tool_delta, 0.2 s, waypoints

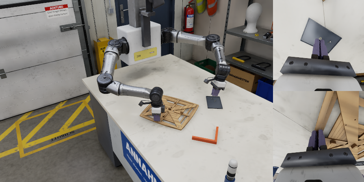R 74 867 1127, 0 100 1, 15 -1 99, 6. L 477 817 1297, -20 98 -8, -15 5 99, 2. Base. Camera 896, -3 51 86, 100 6 0

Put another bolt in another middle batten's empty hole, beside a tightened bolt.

R501500502500500500494 L522516496502537496499 B500500500
